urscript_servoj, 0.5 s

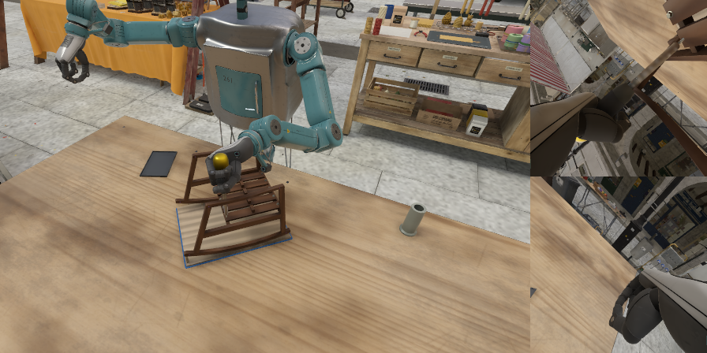R joints 92 66 -52 108 72 -90 36, 541 -349 288, 0 0 -100, 100 1 0, 0, tips 18 42 106, 19 52 107, 6 45 65. L joints 48 32 -21 100 6 -36 -55, 723 310 263, 85 53 -1, -53 85 -3, 0, tips 35 -63 103, 20 -36 69, 5 -36 68. Torso joints 217. Base. Camera 1086 590 678, -68 -34 -65, -46 89 1
servoj([1.6036, 1.1540, -0.9005, 1.8937, 1.2536, -1.5644, 0.6270]) # right
rq_move(255) # right
set_thumb([0.018, 0.042, 0.106]) # right
set_index([0.019, 0.052, 0.107]) # right
set_middle([0.006, 0.045, 0.065]) # right
servoj([0.8317, 0.5624, -0.3718, 1.7413, 0.1072, -0.6252, -0.9622]) # left
rq_move(255) # left
set_thumb([0.035, -0.063, 0.103]) # left
set_index([0.020, -0.036, 0.069]) # left
set_middle([0.005, -0.036, 0.068]) # left
set_torso([0.217])
set_base([0.000, 0.000, 0.0000])

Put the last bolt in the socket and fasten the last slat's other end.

set_thumb([0.018, 0.044, 0.105]) # right
set_index([0.020, 0.050, 0.107]) # right
servoj([0.8224, 0.5587, -0.3705, 1.7402, 0.1014, -0.6207, -0.9591]) # left
set_thumb([0.034, -0.065, 0.102]) # left
set_index([0.021, -0.046, 0.056]) # left
set_middle([0.006, -0.046, 0.058]) # left
